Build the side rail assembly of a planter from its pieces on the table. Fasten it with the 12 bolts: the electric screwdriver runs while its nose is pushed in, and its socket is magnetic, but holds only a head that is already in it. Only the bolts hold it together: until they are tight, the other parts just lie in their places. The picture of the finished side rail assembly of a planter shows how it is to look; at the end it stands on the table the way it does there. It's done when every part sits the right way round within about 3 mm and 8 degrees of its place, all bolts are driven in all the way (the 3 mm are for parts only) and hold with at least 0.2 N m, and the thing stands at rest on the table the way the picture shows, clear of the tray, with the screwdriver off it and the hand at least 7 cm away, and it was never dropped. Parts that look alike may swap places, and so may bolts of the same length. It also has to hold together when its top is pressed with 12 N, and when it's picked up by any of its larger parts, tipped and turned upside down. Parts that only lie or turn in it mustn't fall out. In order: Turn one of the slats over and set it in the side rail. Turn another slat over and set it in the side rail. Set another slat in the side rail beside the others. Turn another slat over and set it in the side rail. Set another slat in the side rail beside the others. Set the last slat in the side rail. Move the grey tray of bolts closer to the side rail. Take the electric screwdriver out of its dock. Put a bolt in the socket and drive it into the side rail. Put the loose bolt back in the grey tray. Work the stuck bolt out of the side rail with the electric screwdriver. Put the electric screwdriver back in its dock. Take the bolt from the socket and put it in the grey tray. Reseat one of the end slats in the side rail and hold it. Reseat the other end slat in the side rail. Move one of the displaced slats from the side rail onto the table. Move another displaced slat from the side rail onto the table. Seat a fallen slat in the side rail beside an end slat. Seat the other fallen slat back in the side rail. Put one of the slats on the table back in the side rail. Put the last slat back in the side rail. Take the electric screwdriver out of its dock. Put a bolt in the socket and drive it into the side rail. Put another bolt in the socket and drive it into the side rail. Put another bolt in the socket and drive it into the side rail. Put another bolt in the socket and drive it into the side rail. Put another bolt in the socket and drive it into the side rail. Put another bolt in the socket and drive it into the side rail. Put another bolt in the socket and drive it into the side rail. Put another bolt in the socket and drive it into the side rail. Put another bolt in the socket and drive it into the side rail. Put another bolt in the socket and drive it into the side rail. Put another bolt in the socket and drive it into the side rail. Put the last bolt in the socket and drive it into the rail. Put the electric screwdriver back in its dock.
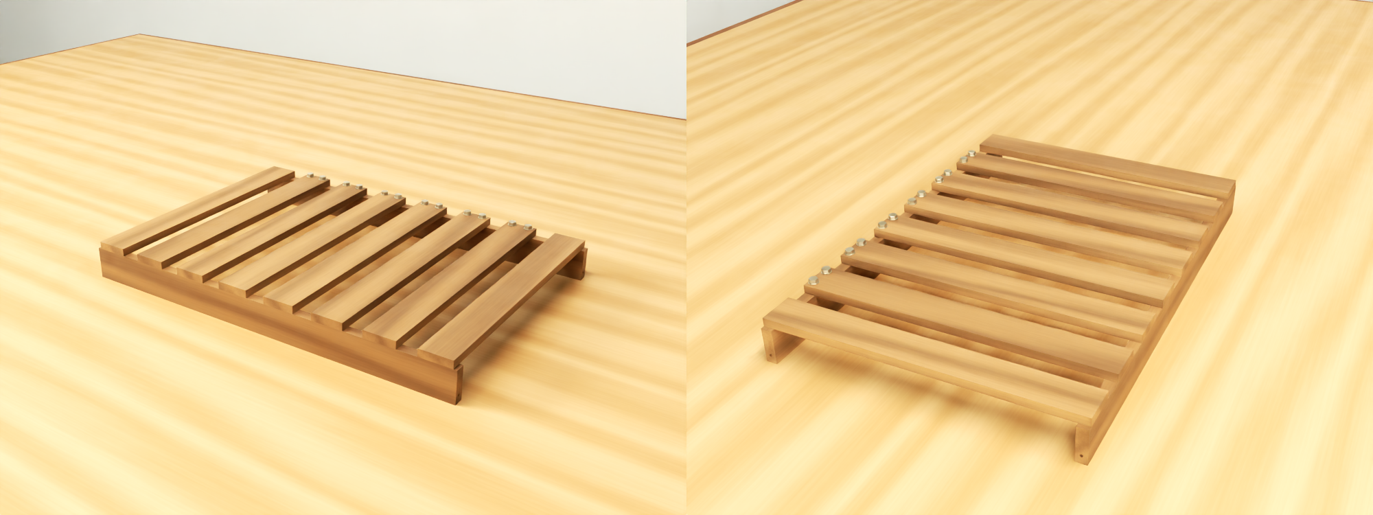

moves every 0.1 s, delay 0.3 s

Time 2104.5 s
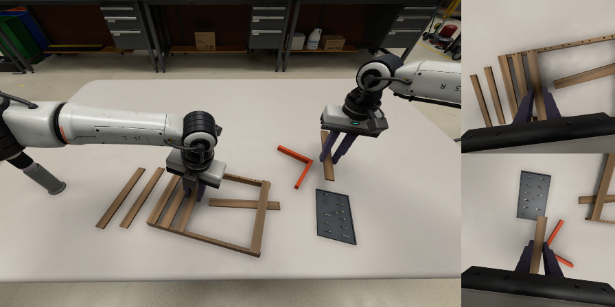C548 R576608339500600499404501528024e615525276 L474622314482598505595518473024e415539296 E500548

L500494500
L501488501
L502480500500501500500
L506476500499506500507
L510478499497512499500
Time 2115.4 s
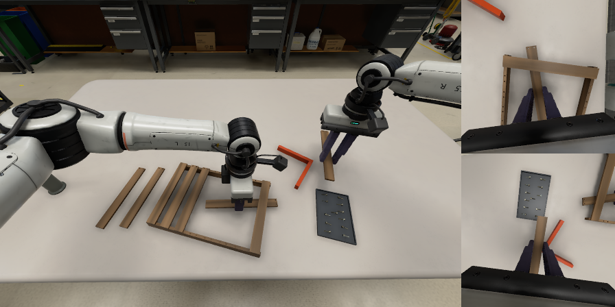C547 R576608339500600499404501528024e615525276 L506627311500600499504499400024e434545299 E500548

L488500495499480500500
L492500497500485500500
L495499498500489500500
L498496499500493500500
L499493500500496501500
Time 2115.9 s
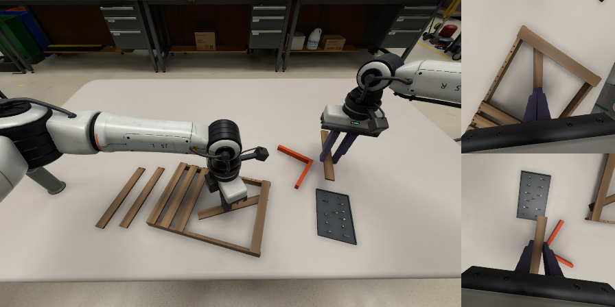C547 R576608339500600499404501528024e615525276 L498626307501600499545498411000e425544297 E500548

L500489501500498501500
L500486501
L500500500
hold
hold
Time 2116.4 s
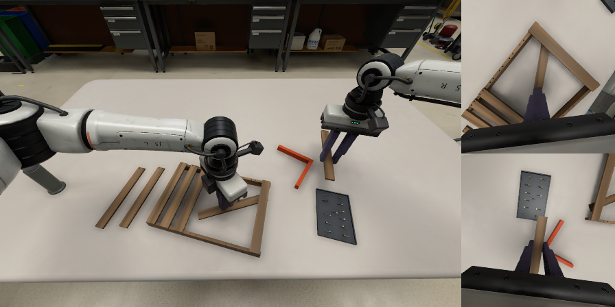C547 R576608339500600499404501528024e615525276 L496623307500600499557499418000e423543297 E500548

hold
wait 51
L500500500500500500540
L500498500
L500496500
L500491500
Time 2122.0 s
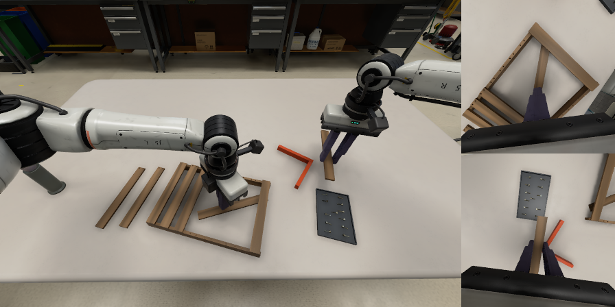C547 R576608339500600499404501528024e615525276 L496623307500600499556499417000e423543297 E500548

L501487500500501500500
L503484502500506500500
L507484503500511500500
L511486505500514500500
L513489504499517500500
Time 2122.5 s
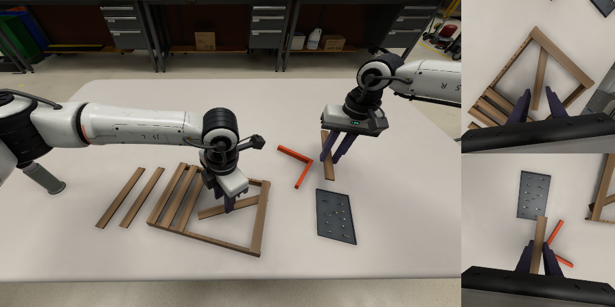C547 R576608339500600499404501528024e615525276 L497619307501600499555499416040e423541297 E500548

L510492504500515500500
L507495502500511500500
L504497501500507500500
hold
hold
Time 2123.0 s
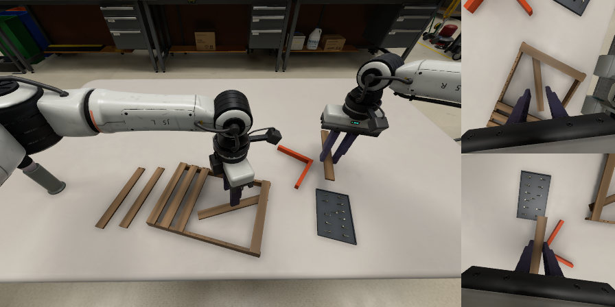C548 R576608339500600499404501528024e615525276 L502612309500600499531499405040e428537299 E500548

hold
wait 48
L500502500
L501506500
L501513500
L500520500
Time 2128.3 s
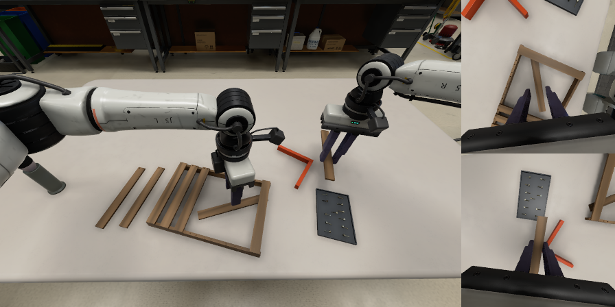C547 R576608339500600499404501528024e615525276 L502612310500600499527499404040e429537299 E500548

L500523500
L500522500500499499500
L500519500
L500515500
L500511500
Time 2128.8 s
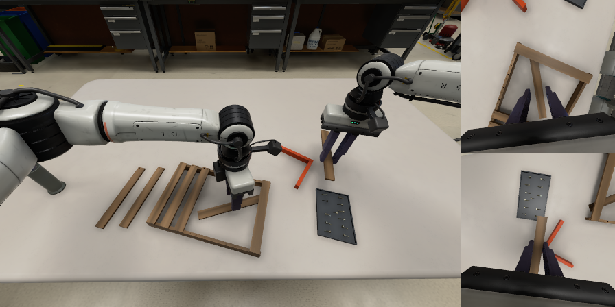C548 R576608339500600499404501528024e615525276 L503621310500600499527499404040e430541299 E500548

L500509500
L500507500
L499505499
L499503499
hold
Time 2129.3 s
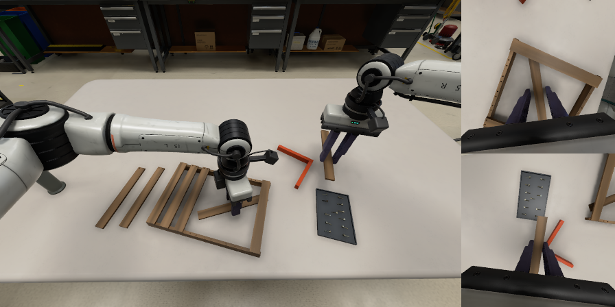C547 R576608339500600499404501528024e615525276 L503628310501600499528498404040e430546298 E500548

hold
L499502499500500500460
hold
hold
hold
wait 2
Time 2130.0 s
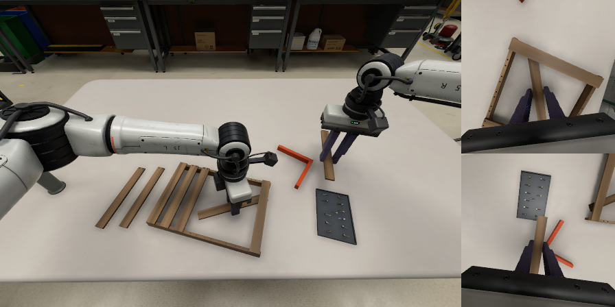C547 R576608339500600499404501528024e615525276 L503629309501600499528499404024e430546298 E500548

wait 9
L499501501
L499500500
L499498500
L499496500500499501500
L498495500500496500500
L496496499500492500500
L493497498500488500500
L492499497499486500500
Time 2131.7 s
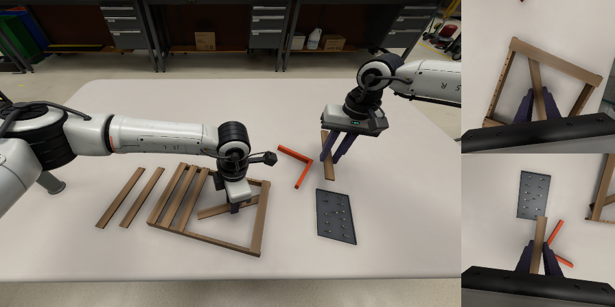C548 R576608339500600499404501528024e615525276 L502628309501600499528499404024e430546298 E500548

L493500498499487500500
L495500498500489500500
L497499498500492500500
L498497499500495500500
L499495500500497500500
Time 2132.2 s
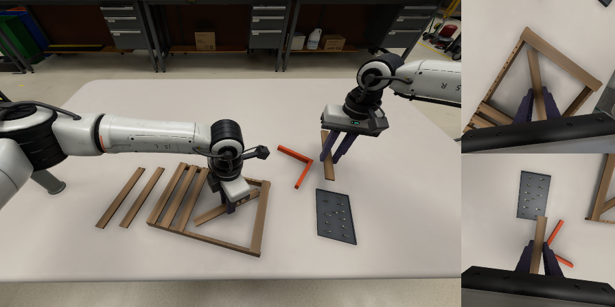C547 R576608339500600499404501528024e615525276 L499627308501600498546498411024e426546298 E500548

L499492501500498500500
L499489501
L500487500500499500500
L500485500500498501500
L498485500500495501500
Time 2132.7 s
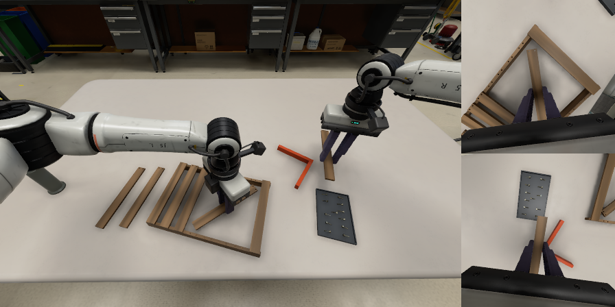C548 R576608339500600499404501528024e615525276 L498625308501600499556498417024e424545297 E500548

L494486501501490502500
L489488503501484503500
L484492505502479505500
L480496505503474507500
L479498505505473508500
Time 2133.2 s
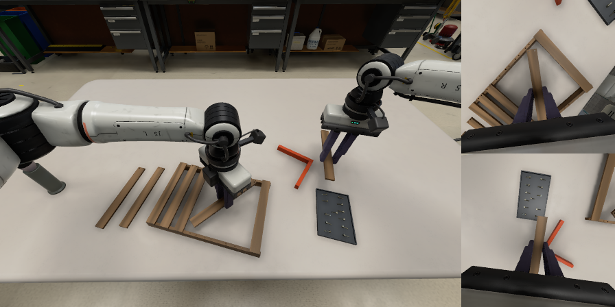C547 R576608339500600499404501528024e615525276 L497617308500600500563500423024e424541298 E500548

L481499505505475508500e501492501
Re500500500 L485500504504479506500
L490499503503485504500
L494499502503492502500
L497501501501497501500
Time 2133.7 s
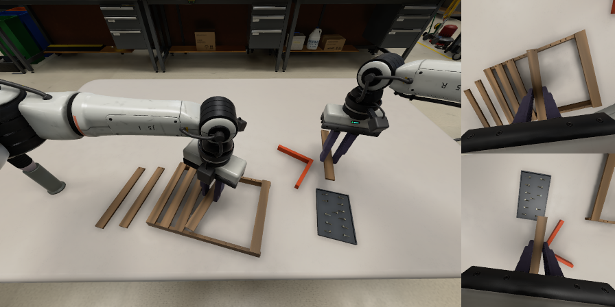C547 R576608339500600499404501528024e615525276 L487614311487599504590513459024e423537298 E500548

hold
hold
hold
hold
hold
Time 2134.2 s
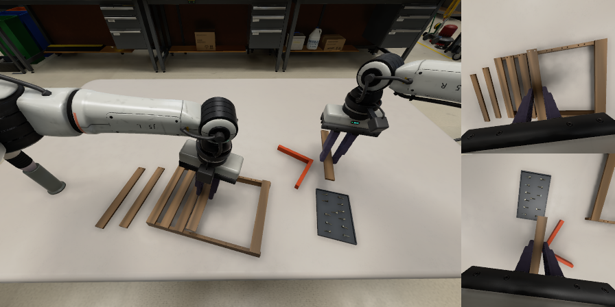C548 R576608339500600499404501528024e615525276 L484614312483598504595518474024e423535298 E500548

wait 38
L500502500
L500506500
L499512499
L499515499501500501500
L500514499
L500511500500500500500
L500507500
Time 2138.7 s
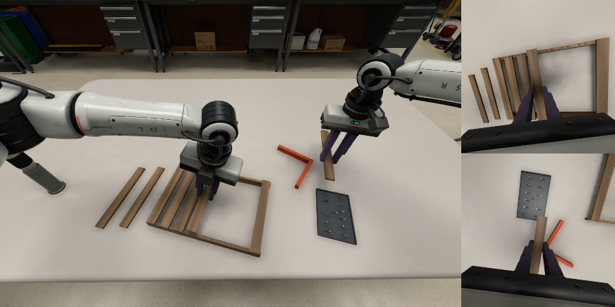C547 R576608339500600499404501528024e615525276 L484616312483598505595518474024e423537298 E500548

L500504500
hold
hold
hold
hold
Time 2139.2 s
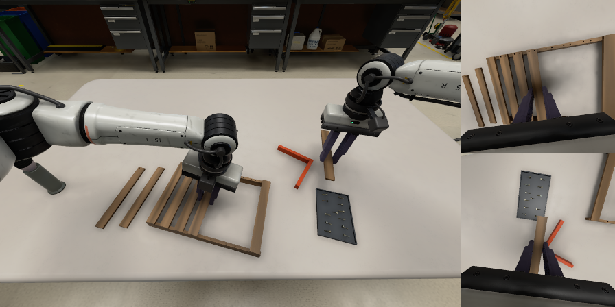C547 R576608339500600499404501528024e615524276 L484622312482598505595519474024e424539298 E500548

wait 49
L500500499
L500500499500500500515
L501499500500500500509
hold
L500500500
hold
hold
L500498500
L500495500
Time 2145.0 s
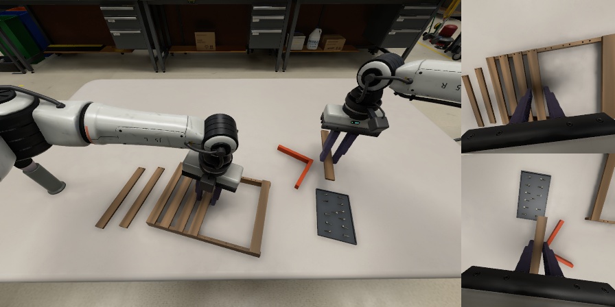C547 R576608339500600499404501528024e615524276 L484622312482598505595519474033e424539298 E500548

L500489500
L498482500
L491478501499500499519
L482479503499500498500
L471486504499500497500
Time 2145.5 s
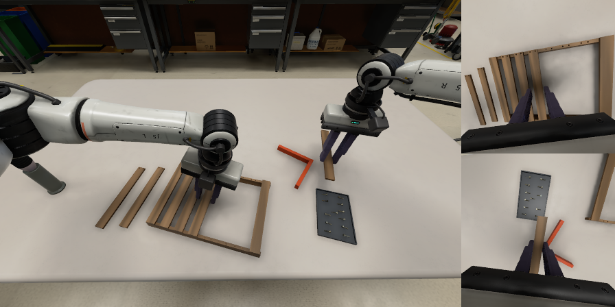C548 R576608339500600499404501528024e615524276 L484619312482598505595518474033e423538298 E500548

L460495505499500496500
L454502506498500495500
L452505508498500495500
L451505508498500495500
L450504508498500495500
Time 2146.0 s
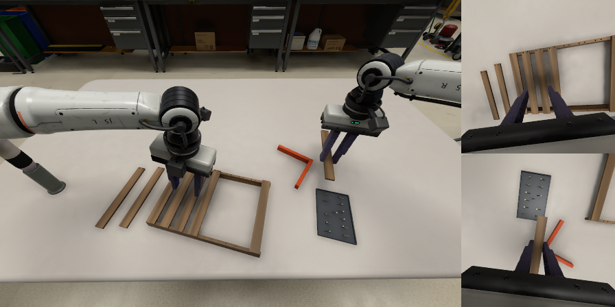C547 R576608339500600499404501528024e615525276 L469611314488599504596512474052e408534293 E500548

L453504507499500495500
L458504506499499496500
L467503506499499497500
L478502505499500498500
L488501503500500499500
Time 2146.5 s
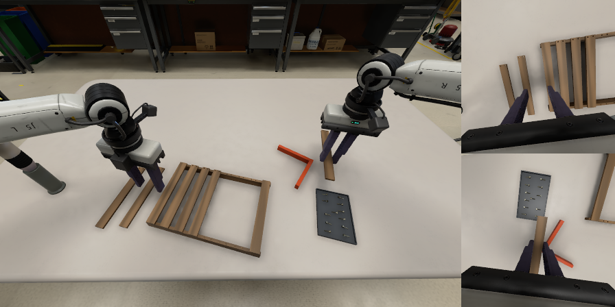C547 R576608339500600499404501528024e615525276 L443614318498600501596502473052e385536276 E500548

hold
hold
hold
hold
hold
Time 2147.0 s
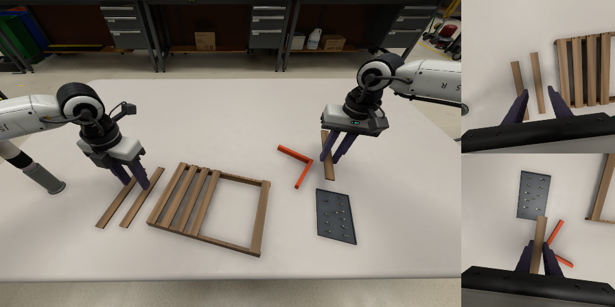C547 R576608339500600499404501528024e615525276 L434614320502600500597498474052e379537270 E500548

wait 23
L500501500500500500496
L500505499
L500511499
L500519500500501500500
L501525500
L500524500
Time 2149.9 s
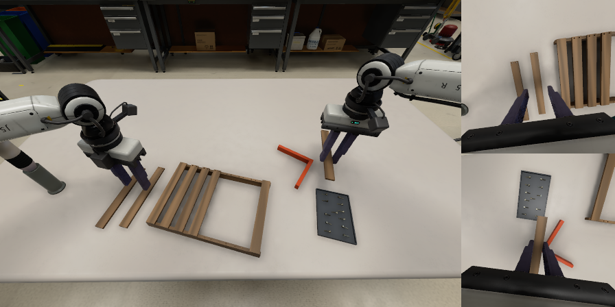C547 R576608339500600499404501528024e615525276 L434615320501600500597499474048e379537270 E500548

L500520500
L500514500
L500507500
L500503500
hold
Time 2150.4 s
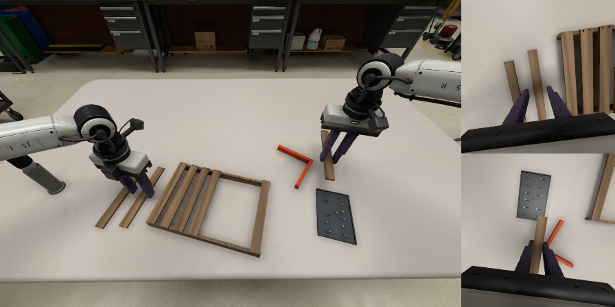C548 R576608339500600499404501528024e615525276 L434627319501600500596499473048e380541271 E500548

hold
L500500500500500500460
L500500500500500500460
L500500500500500500460
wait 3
L500500500500500500463
hold
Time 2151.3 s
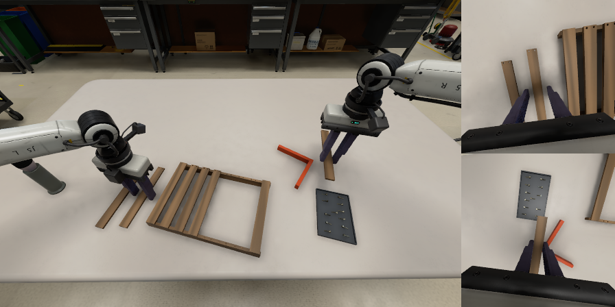C547 R576608339500600499404501528024e615525276 L434629319501600500596499473048e380542271 E500548

hold
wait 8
L500497500
L500492500e499493500
L501485500
L502476500
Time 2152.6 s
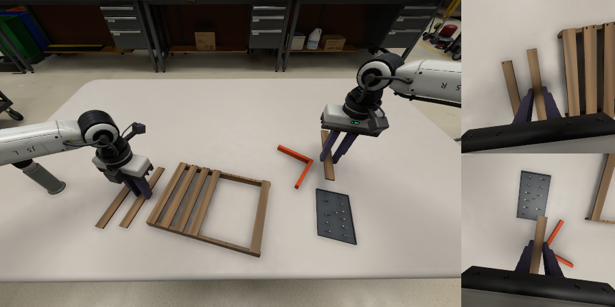C547 R576608339500600499404501528024e615525276 L434629319501600500596499473024e380542271 E500548

L506472499
L514474498500500502500
L525480495500500503500
L537489492500500504500
L544496491501500505500
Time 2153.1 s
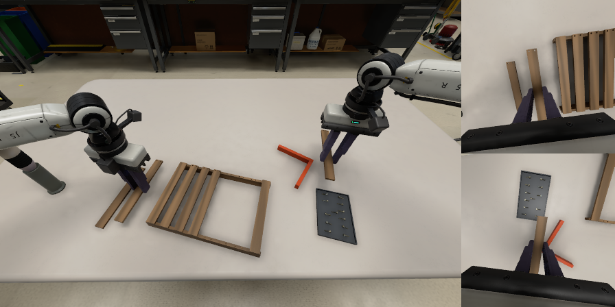C547 R576608339500600499404501528024e615524276 L436617319501600500596499473024e380538271 E500548

L547499491501500505500
L549499492501500504500e540497530
Re500500500 L550500492502500504500
L549502492502500504500e548500527
Re501503499 L548503492501500505500
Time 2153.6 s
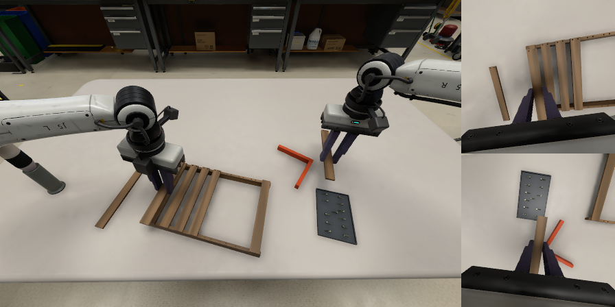C548 R576608339500600499404501528024e615524276 L458613315492600502596508473024e393536284 E500548

L546500492501500505500e552499518
Re499497501 L543501492501500503500
L535503494501500502500e538504508
L523501497501500502500
L513498498
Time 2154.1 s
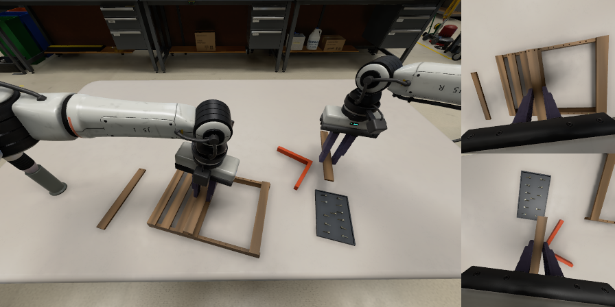C548 R575607341500600499404501527024e615523279 L484613311483598504595518475024e420535297 E500548

hold
L501500500500501500500
hold
L500500500
hold
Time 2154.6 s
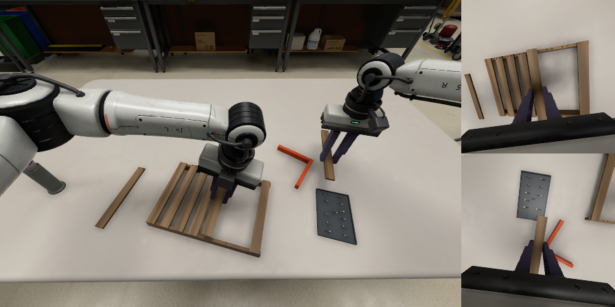C547 R576608339500600499404501528024e615524276 L493614309481598505594520474024e433536299 E500548

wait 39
L500503500
L500507500
L500512500
L500515500
L500514500
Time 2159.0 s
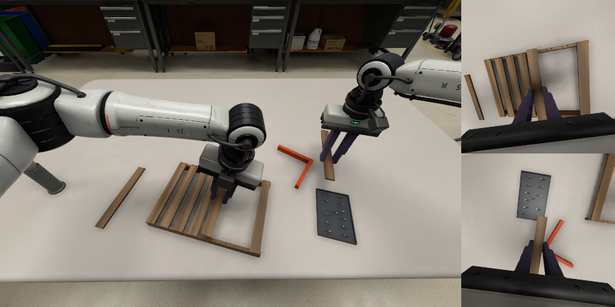C547 R576608339500600499404501528024e615524276 L493615309480598505594520473024e433537299 E500548

L500511500
L500507500
L500504500
hold
hold
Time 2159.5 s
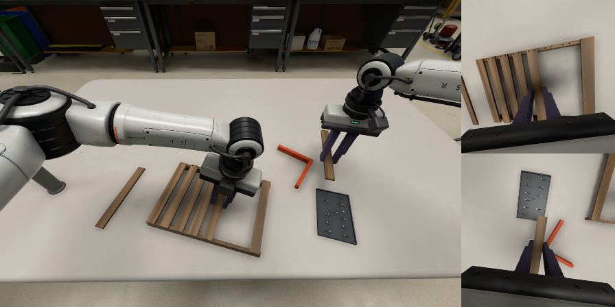C547 R576608339500600499404501528024e615524276 L493621309480598505594520473024e434540299 E500548

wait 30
L499502501
L499502502
hold
L499501501500499500500
hold
L499502500
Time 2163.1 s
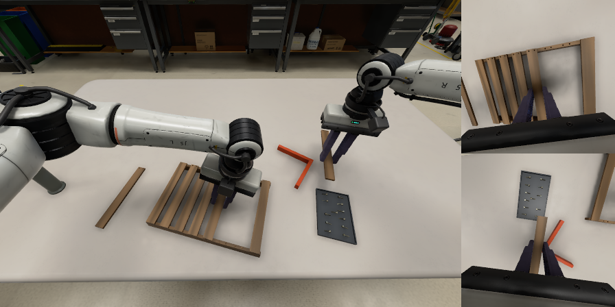C547 R576608339500600499404501528024e615524276 L493622309481598505594520473024e434541299 E500548

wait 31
E510500
E535500
E566500
E588500
E591500
E572500
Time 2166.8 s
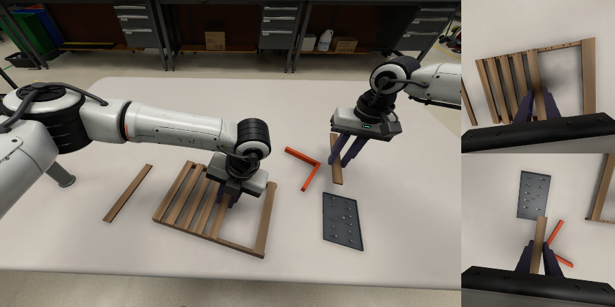C548 R581609340500600499405501532024e618526275 L497623313481598506593520470024e437542306 E505548

hold
hold
hold
hold
hold
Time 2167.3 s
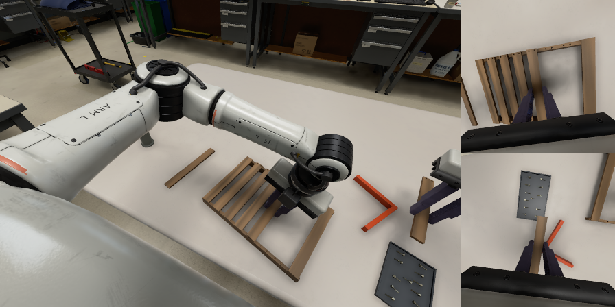C548 R616608300500600499426501567024e625525225 L529622308485598513574520435024e471541325 E527548

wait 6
L499501500
L499499500500500501514
L500499500500500501509
hold
hold
hold
hold
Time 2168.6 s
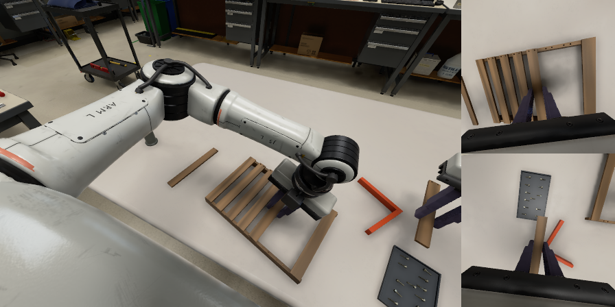C548 R618608297500600499427501568024e624525223 L531622308484598513572521434032e474541326 E527548

hold
L500497500
L500493499
L498485500
L496478502500500499519
